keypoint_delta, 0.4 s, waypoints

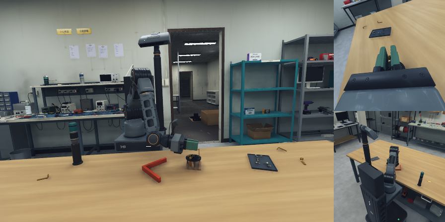R 116 268 697, 97 12 -22, -22 1 -98, 11. Base. Camera 369, -1 15 99, 100 4 0

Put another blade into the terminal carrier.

R500503500500500496502500504 B500500500
